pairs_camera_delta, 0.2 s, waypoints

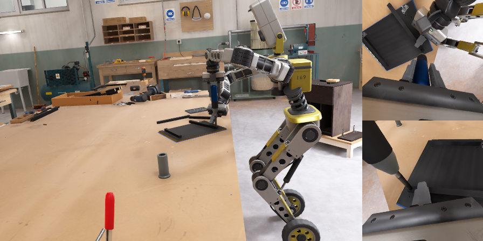R 168 12 1768, -41 76 -50, -83 -8 55, 0. L 177 -138 1703, 9 96 26, 98 -4 -18, 34. Base. Camera 521, -8 -96 -26

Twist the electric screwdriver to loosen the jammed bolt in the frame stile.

R: position x=+2 y=+20 z=+9 rotation rx=+2.4 ry=+1.0 rz=-1.8 | L: position x=+0 y=+0 z=-1 rotation rx=-5.2 ry=-47.9 rz=-13.1 grip=-34 | base forward=+0 left=+0 turn_left=+0.0
